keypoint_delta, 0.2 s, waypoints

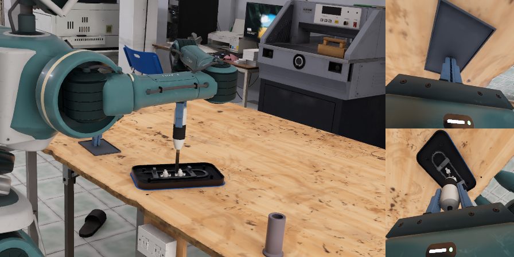R -10 411 1468, 0 100 0, -15 0 -99, 37. L -300 576 1721, -12 98 13, -73 0 -68, 2. Base. Camera 592, 2 28 96, 100 -6 0

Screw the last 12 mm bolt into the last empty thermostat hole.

R500504500494501464506501536 L500500500496500498502500505 B500500500
